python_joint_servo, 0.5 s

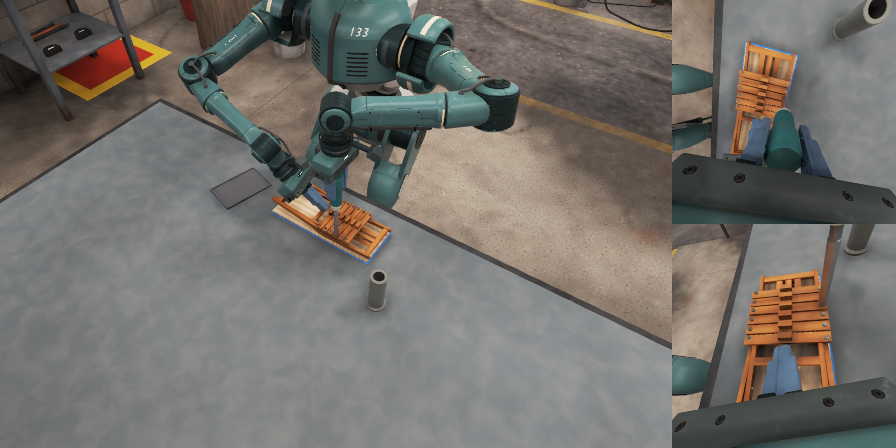R joints 73 18 -98 95 -82 35 -35, 378 128 809, -13 72 -68, 98 18 1, 0. L joints 110 49 -104 109 -77 87 -32, 431 207 961, -1 1 -100, 100 1 -1, 34. Torso joints 333. Base. Camera 1038 621 1704, -53 -37 -76, -57 82 0
right.servo_j([1.271, 0.320, -1.714, 1.664, -1.437, 0.619, -0.617])
right.gripper.move(0.000)
left.servo_j([1.921, 0.851, -1.811, 1.900, -1.352, 1.526, -0.554])
left.gripper.move(0.034)
torso.move(0.333)
base.move(0.000, 0.000, 0.000)

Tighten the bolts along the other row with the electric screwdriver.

right.servo_j([1.269, 0.317, -1.718, 1.658, -1.437, 0.624, -0.619])
left.servo_j([1.908, 0.855, -1.815, 1.903, -1.361, 1.511, -0.555])
left.gripper.move(0.000)
